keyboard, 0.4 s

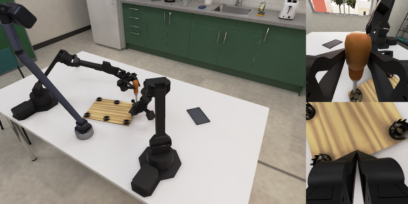R -127 851 966, -47 84 27, 55 5 83, 0. L -100 703 1056, 72 17 -68, -69 0 -72, 37. Camera 1633, 0 62 79, 100 0 0

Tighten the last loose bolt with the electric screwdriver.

L> f1 x5
